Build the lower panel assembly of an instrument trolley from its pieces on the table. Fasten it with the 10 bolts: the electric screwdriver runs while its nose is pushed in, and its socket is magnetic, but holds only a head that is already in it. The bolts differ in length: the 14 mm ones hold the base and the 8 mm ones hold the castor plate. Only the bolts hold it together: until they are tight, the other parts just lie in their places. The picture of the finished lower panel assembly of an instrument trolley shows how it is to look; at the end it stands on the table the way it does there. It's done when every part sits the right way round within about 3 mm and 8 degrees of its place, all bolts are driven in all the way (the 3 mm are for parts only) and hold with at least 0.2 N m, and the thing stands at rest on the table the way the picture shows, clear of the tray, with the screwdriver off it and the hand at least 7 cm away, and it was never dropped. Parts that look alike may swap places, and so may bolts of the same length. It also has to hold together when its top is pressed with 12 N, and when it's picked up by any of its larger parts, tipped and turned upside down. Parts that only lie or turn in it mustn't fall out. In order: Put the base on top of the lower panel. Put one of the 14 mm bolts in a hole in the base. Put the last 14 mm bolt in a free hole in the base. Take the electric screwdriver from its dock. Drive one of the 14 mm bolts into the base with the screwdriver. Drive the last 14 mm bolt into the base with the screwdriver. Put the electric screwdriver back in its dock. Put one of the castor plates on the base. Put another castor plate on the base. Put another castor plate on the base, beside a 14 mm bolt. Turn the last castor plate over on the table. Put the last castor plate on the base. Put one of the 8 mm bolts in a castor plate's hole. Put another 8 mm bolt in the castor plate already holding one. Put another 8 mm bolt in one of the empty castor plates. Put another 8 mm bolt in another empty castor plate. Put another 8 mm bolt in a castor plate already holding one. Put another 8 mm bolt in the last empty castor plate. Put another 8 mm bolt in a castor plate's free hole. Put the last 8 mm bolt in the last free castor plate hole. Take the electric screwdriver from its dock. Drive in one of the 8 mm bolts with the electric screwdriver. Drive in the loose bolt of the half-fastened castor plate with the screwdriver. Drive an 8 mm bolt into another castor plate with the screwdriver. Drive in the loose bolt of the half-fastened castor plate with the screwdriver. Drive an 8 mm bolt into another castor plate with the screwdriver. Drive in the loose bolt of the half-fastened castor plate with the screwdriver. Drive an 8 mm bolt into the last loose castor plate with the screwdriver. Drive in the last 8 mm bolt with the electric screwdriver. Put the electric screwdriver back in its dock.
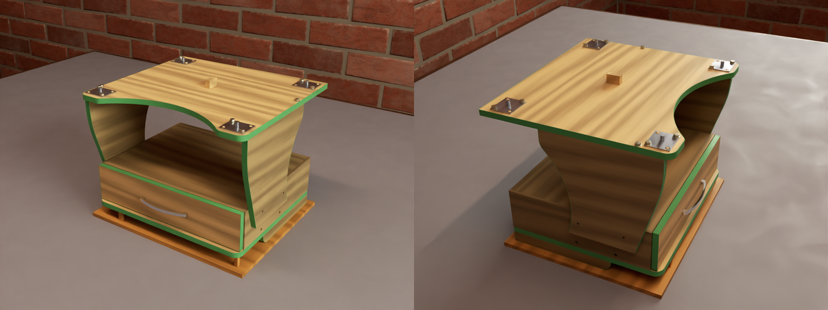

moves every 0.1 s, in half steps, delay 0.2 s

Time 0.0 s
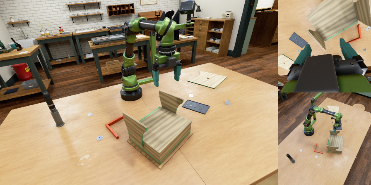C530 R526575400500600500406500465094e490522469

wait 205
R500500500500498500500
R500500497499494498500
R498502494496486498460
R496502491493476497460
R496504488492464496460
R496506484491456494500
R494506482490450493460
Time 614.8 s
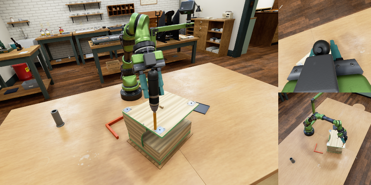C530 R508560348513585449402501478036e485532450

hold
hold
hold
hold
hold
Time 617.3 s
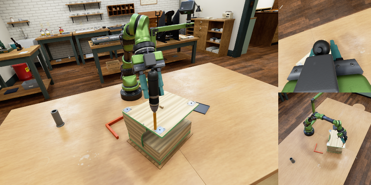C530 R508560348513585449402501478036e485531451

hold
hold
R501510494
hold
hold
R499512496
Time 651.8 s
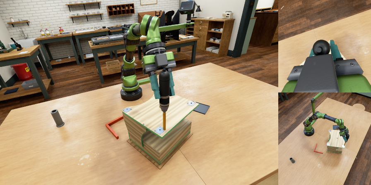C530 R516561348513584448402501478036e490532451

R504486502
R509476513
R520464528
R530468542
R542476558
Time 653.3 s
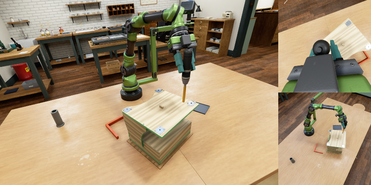C530 R544556385512585449402500478036e492520477

R502500503
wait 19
R503498500
R506498498
R509500496
R510502497
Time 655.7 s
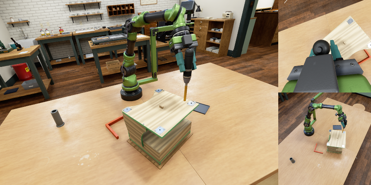C530 R545557386512585449402501478036e492520477

R510502497
R509502499499500498500
R506504498
R503506498
R502506499
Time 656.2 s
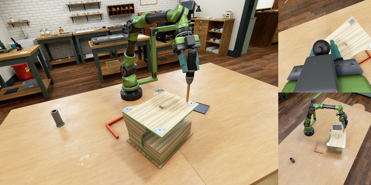C530 R548558385512585448402501478036e494521476

R500506500
R500504500
hold
hold
R502504499
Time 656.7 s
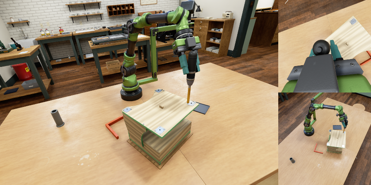C530 R548559385512585448402501478036e494521476

R502506499
R502508499
hold
R500508497
R500510497
hold
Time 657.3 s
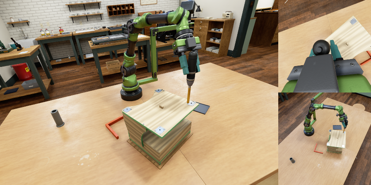C530 R548559385512585448402501478036e494521475

R500510500
hold
hold
hold
hold
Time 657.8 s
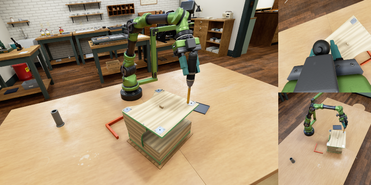C530 R548560385512585448402501478036e494521476

hold
hold
hold
hold
R500508497
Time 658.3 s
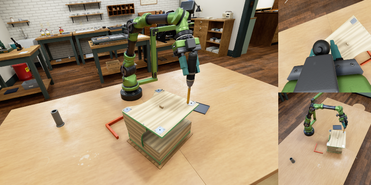C530 R548560385512585449402501478036e494521476

R500510497
hold
R502510499
hold
hold
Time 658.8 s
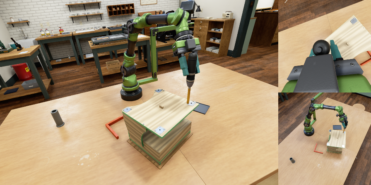C530 R548561385512585449402501478036e494521476

hold
R500510497
hold
hold
R502510499
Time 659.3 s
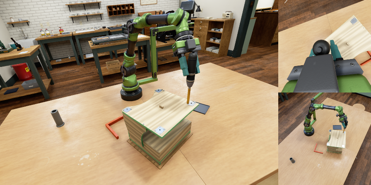C530 R548561385512585449402501478036e494521476

hold
R502510499
R500510497
hold
R500510497
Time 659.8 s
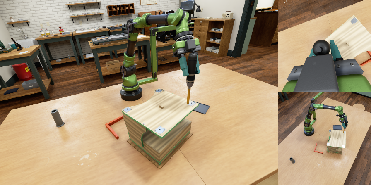C530 R548561385512585448402501478036e494521476

hold
hold
R502512499
hold
R500510497
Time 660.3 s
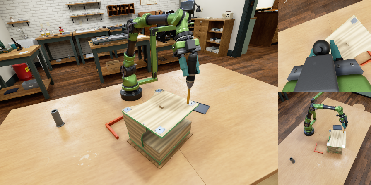C530 R548561385512585449402501478036e494521476

R500508497
hold
R500510497
hold
R500512497
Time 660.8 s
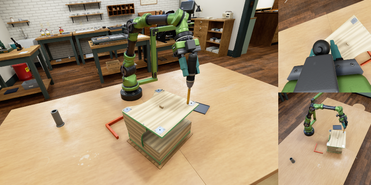C530 R548561385513585449403501477036e494521476

hold
hold
hold
hold
hold
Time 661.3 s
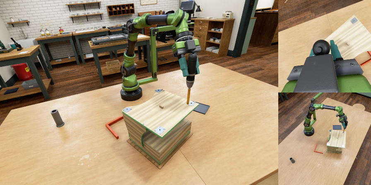C530 R548561385513585449402501478036e494521476

hold
hold
hold
hold
hold
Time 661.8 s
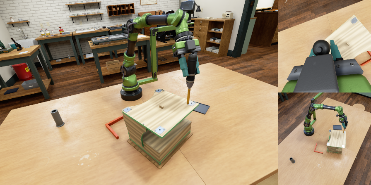C530 R548561385513585449402501478036e494521476

hold
hold
hold
hold
hold
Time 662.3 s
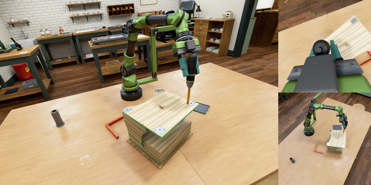C530 R548561385513585449402501478036e494521476

hold
hold
hold
hold
hold
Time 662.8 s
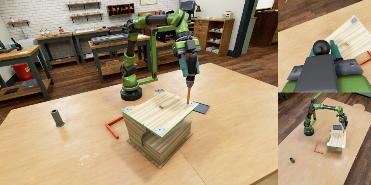C530 R548561385513585449402501478036e494521476

hold
hold
hold
hold
R500508497
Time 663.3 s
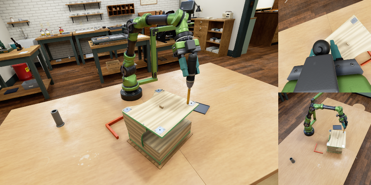C530 R548561385513585449402501478036e494521476

R500506497
R500502497
R502496499
R504488499
R506480501
R511472505
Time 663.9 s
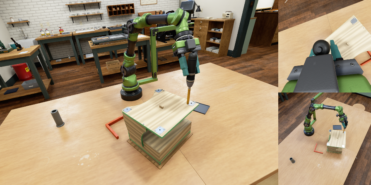C530 R548560385512585449402501478036e494521475

R516476508499500498500
R519486509
R520492508
R513496505
R507500503
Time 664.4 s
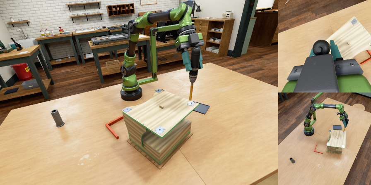C530 R552556386512585448402501478036e496522475

hold
hold
hold
R498498501501500502500
hold
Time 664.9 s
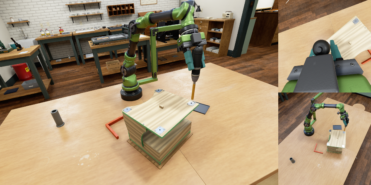C530 R553556387512585448402501478036e497522475

R500498500
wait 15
R502498499
R505500497499500498500
R508502497
R508504497
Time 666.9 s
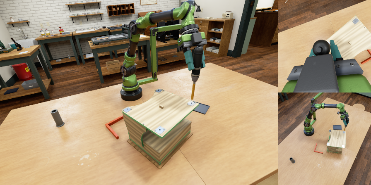C530 R554556386512585449402500478036e497522474

R509504496
R506504495499498498500
R505506497
R502506499
R501506502
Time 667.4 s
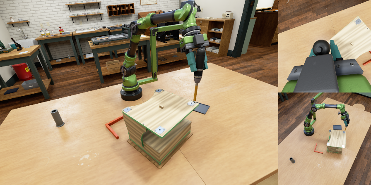C530 R556558385513585448403501477036e498523473

R501504502
hold
R501500502
R503500500
hold
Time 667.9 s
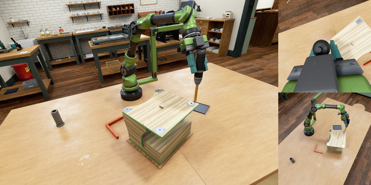C530 R556559386513585448403501478036e498523473

R500502500
hold
R500504500
hold
R502506499
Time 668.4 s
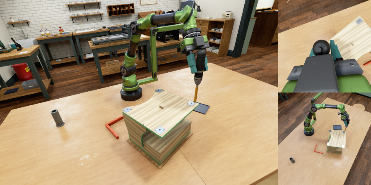C530 R556559386513585448403501478036e498523473

R502508499
R500510500
hold
R502508499
hold
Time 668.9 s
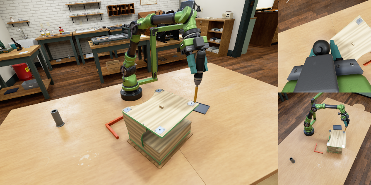C530 R556560386513585448403501478036e498523474

hold
hold
hold
hold
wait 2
R502508499
